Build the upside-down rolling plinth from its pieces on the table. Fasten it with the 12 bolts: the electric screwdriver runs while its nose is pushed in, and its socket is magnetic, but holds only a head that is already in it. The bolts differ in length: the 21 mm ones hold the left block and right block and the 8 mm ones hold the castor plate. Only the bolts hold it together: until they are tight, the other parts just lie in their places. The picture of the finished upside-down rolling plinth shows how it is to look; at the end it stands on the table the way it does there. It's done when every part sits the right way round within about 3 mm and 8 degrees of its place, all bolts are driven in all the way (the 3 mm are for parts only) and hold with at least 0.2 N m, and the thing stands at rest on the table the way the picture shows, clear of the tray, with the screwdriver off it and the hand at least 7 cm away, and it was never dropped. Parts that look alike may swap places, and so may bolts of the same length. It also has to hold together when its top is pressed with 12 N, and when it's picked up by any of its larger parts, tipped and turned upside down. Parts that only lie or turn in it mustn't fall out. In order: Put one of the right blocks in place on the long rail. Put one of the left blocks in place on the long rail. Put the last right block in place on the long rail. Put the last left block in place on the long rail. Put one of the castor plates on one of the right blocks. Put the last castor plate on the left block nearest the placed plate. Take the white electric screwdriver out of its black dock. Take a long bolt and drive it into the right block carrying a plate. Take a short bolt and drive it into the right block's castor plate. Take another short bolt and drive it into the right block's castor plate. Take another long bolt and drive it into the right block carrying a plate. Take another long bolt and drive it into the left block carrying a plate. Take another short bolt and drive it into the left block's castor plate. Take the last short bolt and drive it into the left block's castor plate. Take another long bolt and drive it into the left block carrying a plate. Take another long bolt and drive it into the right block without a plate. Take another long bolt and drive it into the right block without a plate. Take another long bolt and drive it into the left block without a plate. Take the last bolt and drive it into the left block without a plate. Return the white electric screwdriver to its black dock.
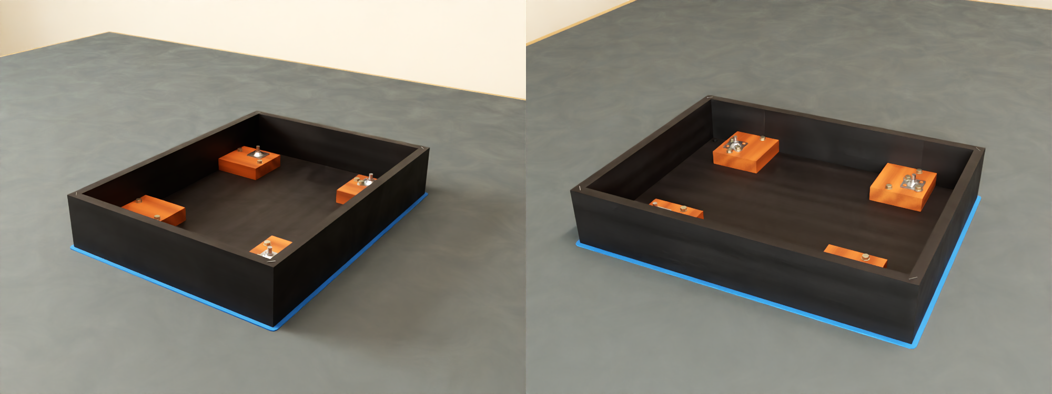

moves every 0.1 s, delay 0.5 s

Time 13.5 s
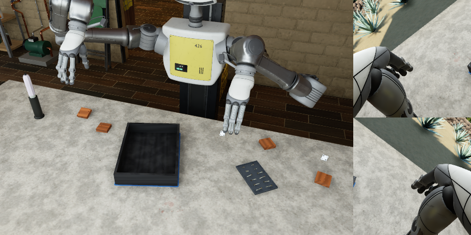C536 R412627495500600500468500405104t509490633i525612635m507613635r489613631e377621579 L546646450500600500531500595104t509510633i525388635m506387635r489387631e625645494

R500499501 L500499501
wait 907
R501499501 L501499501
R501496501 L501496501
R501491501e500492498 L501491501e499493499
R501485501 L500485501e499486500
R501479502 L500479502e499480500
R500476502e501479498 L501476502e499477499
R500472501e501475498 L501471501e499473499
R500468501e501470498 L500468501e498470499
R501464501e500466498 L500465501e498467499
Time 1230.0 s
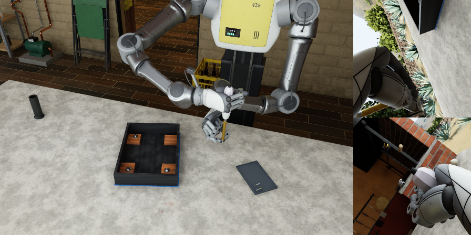C536 R559630466595494531531497405000t523566614i522545569m506544569r489540564e454625544 L544678459544534417589499546000t519454622i520443623m507452571r489455563e622682534

L501514501
L501513501
Rm499503496 L501507501t501497499
L501503501t500497499
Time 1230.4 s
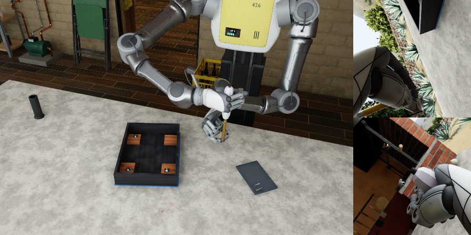C536 R559630466595495531531497405000t523566614i522545569m506544569r489540564e454625544 L544678459544534417589499546000t519455622i520443623m507452571r489455563e622682534

L501499501t500497499
Lt500497499
Lt500497499
hold
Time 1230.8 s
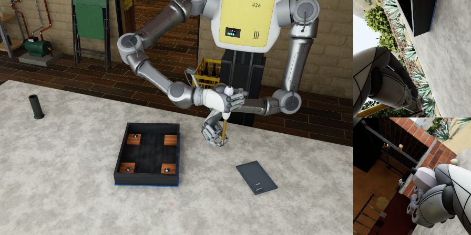C536 R559630466595494531531497405000t523566614i522545569m506544569r489540564e454625544 L544684460544534417589499546000t519454622i520443623m507452571r489455563e624682533

Rr500507493
Rm501503496
hold
hold
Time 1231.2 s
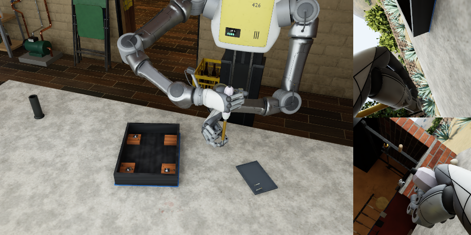C536 R559630466595495531531497405000t523566614i522545569m505543569r489540564e454625544 L544684460544534417589499546000t519454622i520443623m507452571r489455563e624682533

hold
Rm500504497
hold
hold
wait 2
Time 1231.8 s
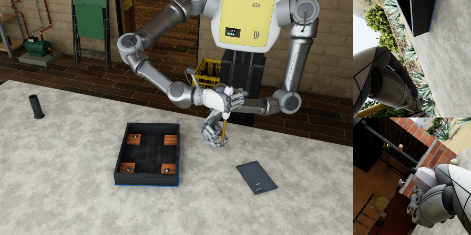C536 R559630466595495531531497405000t523566614i522545569m506543569r490540564e454625544 L543684460544534417589499546000t519454622i520443623m507452571r489455563e624682533

hold
hold
hold
Rr499507494
hold
hold
hold
Rm499503496r499507493
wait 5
Rm501503497
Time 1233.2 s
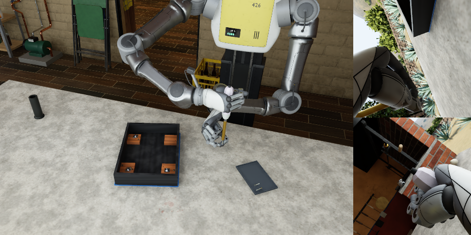C536 R559630466595495531531497405000t523566614i522545569m505543569r489540564e454625544 L544684460544534417589499546000t519454622i520443623m507452571r489455563e624682533

hold
hold
hold
hold
hold
hold
Rr500507493
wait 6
Rm499504497
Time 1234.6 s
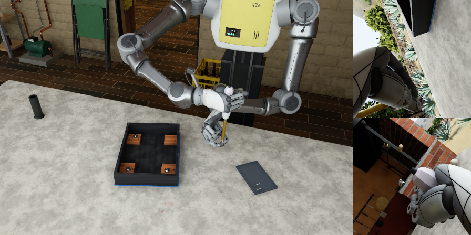C536 R559630466595495531531497405000t523566614i522545569m506543569r490540564e454625544 L544684460544534417589499546000t519454622i520443623m507452571r489455563e624682533

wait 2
Rr499507493
Ri501506493
hold
Rm501503496
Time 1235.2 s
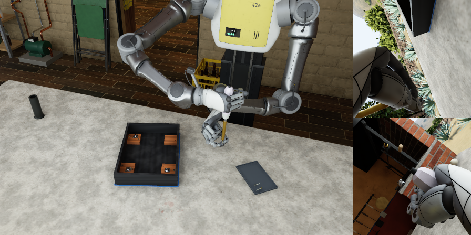C536 R559630466595495531531497405000t523566614i522545569m505544569r490540564e454625544 L544684460544534417589499546000t519454622i520443623m507452571r489455563e624682533

hold
hold
hold
hold
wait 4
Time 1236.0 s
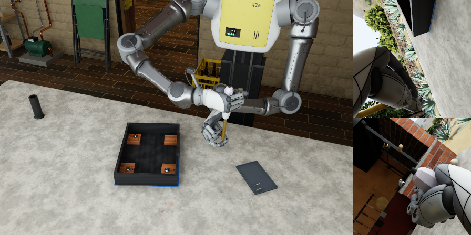C536 R559630466595495531531497405000t523566614i522544569m506543569r489540564e454625544 L544684460544534417589499546000t519454622i520443623m507452571r489455563e624682533

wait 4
Rm499504497
hold
hold
Ri500507494
hold
hold
Rm501503496
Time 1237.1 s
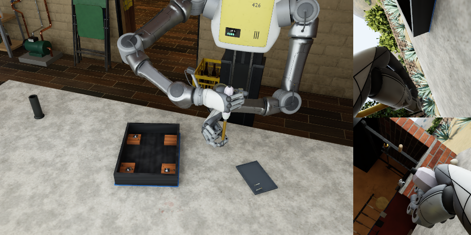C536 R559630466595495531531497405000t523566614i522544569m505544569r489540564e454625544 L544684460544534417589499546000t519454622i520443623m507452571r489455563e624682533

hold
Ri501506494
hold
hold
hold
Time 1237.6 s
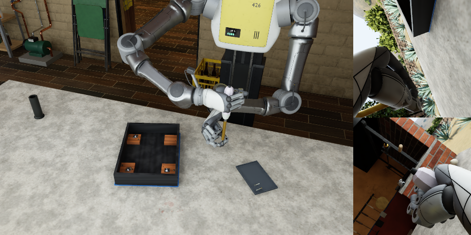C536 R559630466595495531531497405000t523566614i522545569m506544569r489540564e454625544 L544684460544534417589499546000t519454622i520443623m507452571r489455563e624682533

hold
hold
hold
hold
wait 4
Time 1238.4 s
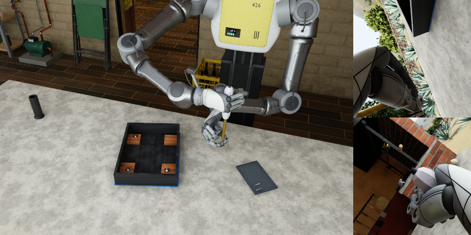C536 R559630466595495531531497405000t523566614i522545569m506543569r489540564e454625544 L544684460544534417589499546000t519454622i520443623m507452571r489455563e624682533

hold
hold
Ri501506493m499504497
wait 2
Lt500496499
L498497506t501489495i502511495m499500501r500500501
Rr500507493 L495495514t502480489i504519488m499500500r500500501
Rm501503496 L503497522t503475485i505523484m500500499r500500499
L518501527t503475485m500500498r500499498
R494500500500501501500 L533506527t503475485m500500498r500499497
R484504498500503501500 L543509524500500500500t503475485m500499498
R470508495499506501500 L546507509504505502500t503475485e554501506
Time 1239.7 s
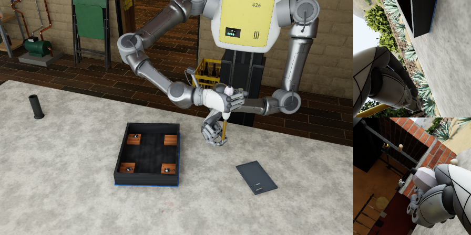C536 R559630466595495531531497405000t523566614i522544569m505544569r489540564e454625544 L542683462544535417589499546000t519453622i520445622m507452571r489455564e623682534

R458512494499508500500 L545503490509512504500t503475485
R451514492500509500500m500504497 L540498471514518505500t503475485
R449514491500509500500 L533494460517521505500t503475485i505523484
R448513493500509501500r499507494 L528491455518522504500t503475485e563454444
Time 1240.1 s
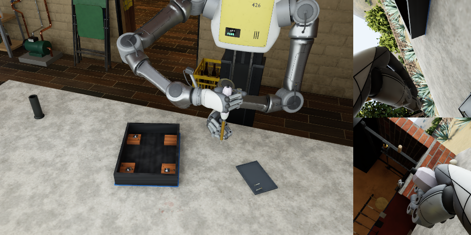C536 R557630466595495530530497405000t523566614i522544569m506543569r490540564e453624545 L551685472543535417589499546000t519452622i520445622m507452569r489454561e630685540

R448514495500509501500 L525490456517522503500t503475485
R448513495499509500500 L520490464515519502500t502478488i504520487
R449513496499509500500i501506494 L515491473512514502500t502478488i504519487
R458517497500507500500 L510494484508508501500t502479489i504518488m500501501
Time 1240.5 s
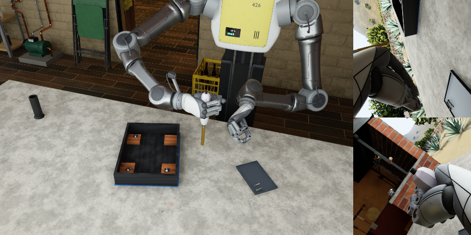C536 R536637462598495517516497401000t523566614i522544569m506544569r490540564e446626555 L569687463521552417597498523000t519452622i520445622m507451568r489454561e662679534

R473523498500505500500 L504496493t502481490i503517489r500500501
R488525499 L501498499t502481490
R497523500500501501500 Lt502481490m500500501r500501501
R501515501m499503496 Lt502481490i503517489
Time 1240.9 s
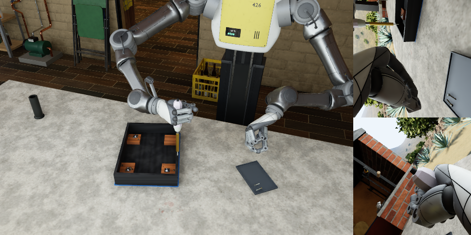C536 R513643458600495503503496400000t523566614i522545569m506544569r489540564e442627563 L577684448498569428600499496000t519453622i520446622m507451568r489454561e682657513

Lt502481490m500500501
Lt502481490
Rr499507493 Lt502481490
Lt502481490
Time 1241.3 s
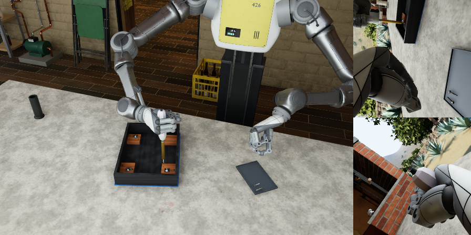C536 R506654457600494499498496400000t523566614i522545569m506544569r489540564e444632564 L577684446496571430600499493000t519453622i521446623m507452569r489454562e684653511

Lt502481490
Ri500507494m500504497 Lt502481490
Lt502481490
Rm501504497r500507493 Lt502481490
Rm501503496 Lt502481490
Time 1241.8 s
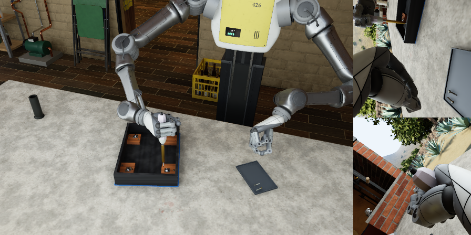C536 R506655457600495498498497400000t523566614i522544569m505543569r489540564e444632564 L577684446496571430600499493000t519453622i520446623m507452570r489454562e684653511

Lt502481490
Lt502481490
Lt502481490
Lt502481490
Lt502481490
Lt502481490
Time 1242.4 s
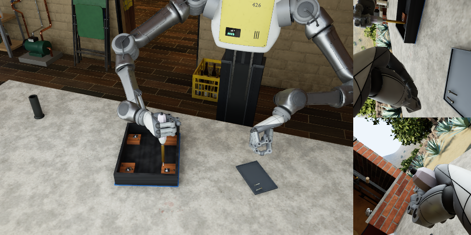C536 R506655457600495498498497400000t523566614i522545569m506544569r490540564e444632564 L577684446496571430600499493000t519453622i520446623m507452570r489454562e684653511

Lt502481490
Lt502481490
Ri501506493 Lt502481490
Rr499507493 Lt502481490
Lt502481490
Lt502481490
Rm499503497 Lt502481490
Lt502481490
Lt502481490
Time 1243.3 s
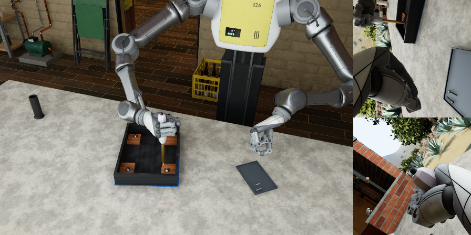C536 R506655457600495498498497400000t523566614i522545569m506543569r489540564e444632564 L577684446496571430600499493000t519453622i520446623m507452570r489454562e684653511

Lt502481490
Lt502481490
Lt502481490
Rm501504497 Lt502481490
Ri501506494 Lt502481490
Lt502481490
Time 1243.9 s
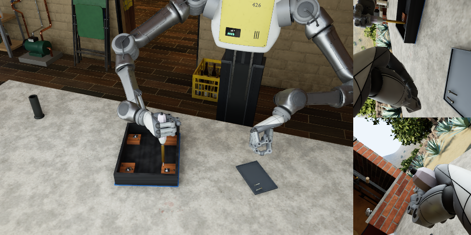C536 R506655457600495498498497400000t523566614i522545569m505543569r489540564e444632564 L577684446496571430600499493000t519453622i520446623m507452570r489454562e684653511

Lt502481490
R501499501 Lt502481490
R501500500 Lt502481490
Lt502481490
R500500501 Lt502481490
R500499501m500503496 Lt502481490
Lt502481490
R501498501 Lt502481490
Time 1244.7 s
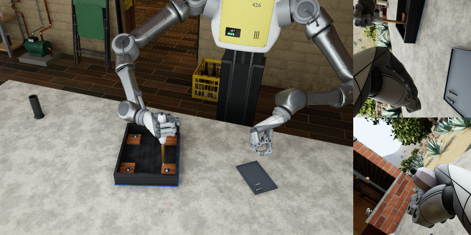C536 R506656457600495498498497400000t523566614i522545569m506544569r489540564e444633564 L577684446496571430600499493000t519453622i520446623m507452570r489454562e684653511

Lt502481490
Lt502481490
Lt502481490
Rm499503497 Lt502481490
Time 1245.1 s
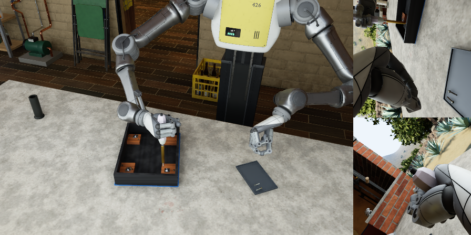C536 R506656457600495498498497400000t523566614i522545569m506544569r489540564e445633563 L577684446496571430600499493000t519453622i520446623m507452570r489454562e684653511

Lt502481490
Lt502481490
Lt502481490
Lt502481490
Rm500503497 Lt502481490
Lt502481490
Rm501503497 Lt502481490
Lt502481490
Lt502481490
Lt502481490
Lt502481490
Lt502481490
Lt502481490
Lt502481490
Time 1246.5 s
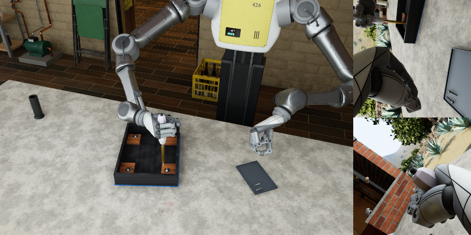C536 R506656457600495498498497400000t523566614i522545569m506544569r489540564e445633564 L577684446496571430600499493000t519453622i520446623m507452570r489454562e684653511

Rr500507494 Lt502481490
Lt502481490
Lt502481490
Lt502481490
Rm499503497 Lt502481490
Lt502481490
Lt502481490
Rr499507493 Lt502481490
Lt502481490
R501500501 Lt502481490
R500501501i500507494 Lt502481490
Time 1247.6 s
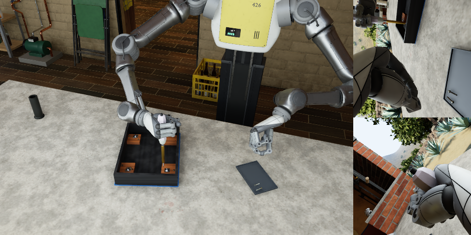C536 R506656457600495498498497400000t523566614i522545569m505544569r490540564e445633564 L577684446496571430600499493000t519453622i520446623m507452570r489454562e684653511

R500502501m501503497 Lt502481490
R500501501 Lt502481490
Lt502481490
Lt502481490
R501499501 Lt502481490
Rm500503496 Lt502481490
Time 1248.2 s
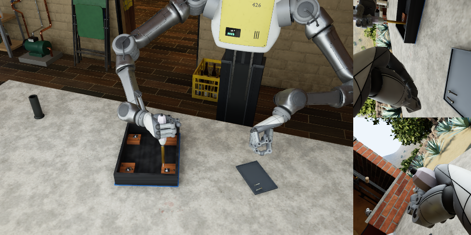C536 R506657457600495498498497400000t523566614i522545569m505544569r489540564e445633563 L577684446496571430600499493000t519453622i520446623m507452570r489454562e684653511

Lt502481490
Lt502481490
Ri501506493 Lt502481490
Lt502481490
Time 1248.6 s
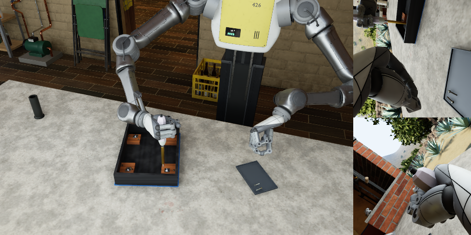C536 R506657457600495498498497400000t523566614i522545569m506544569r489540564e445633563 L577684446496571430600499493000t519453622i520446623m507452570r489454562e684653511

Lt502481490
Lt502481490
Lt502481490
Lt502481490
Lt502481490
Lt502481490
Lt502481490
Lt502481490
Rm499503497 Lt502481490
Lt502481490
Lt502481490
Lt502481490
Lt502481490
Ri501506494 Lt502481490
Rm501503497 Lt502481490
Lt502481490
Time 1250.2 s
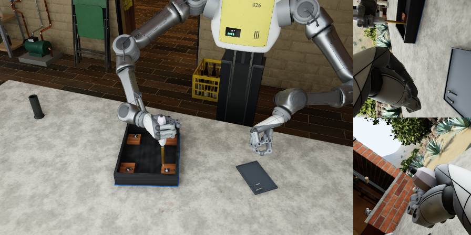C536 R506657457600495498498497400000t523566614i522545569m505544569r489540564e445633563 L577684446496571430600499493000t519453622i520446623m507452570r489454562e684653511

Lt502481490
Lt502481490
Lt502481490
Lt502481490
Lt502481490
Lt502481490
Lt502481490
Lt502481490
Lt502481490
Lt502481490
Lt502481490
Lt502481490
Rm499504497 Lt502481490
Lt502481490
Lt502481490
Rm500503497 Lt502481490
Lt502481490
Lt502481490
Lt502481490
Lt502481490
Lt502481490
Lt502481490
Lt502481490
Rm501503496 Lt502481490
Lt502481490
Lt502481490
Lt502481490
Lt502481490
Lt502481490
Lt502481490
Rm500503497 Lt502481490
Lt502481490
Lt502481490
Lt502481490
Rm499503497 Lt502481490
Lt502481490
L500500500501501500500t502483491i503515490m500500499
L499502497505506499500t502483492i503515491
